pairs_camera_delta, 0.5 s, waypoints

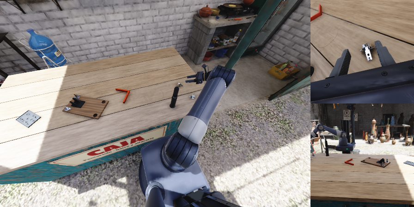R 280 -209 890, -82 0 57, 40 -71 58, 54. Base. Camera 1469, 0 -57 -82

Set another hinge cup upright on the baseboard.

position x=-11 y=+20 z=+36 rotation rx=+0.0 ry=+0.2 rz=-0.1 | base forward=+0 left=+0 turn_left=+0.0
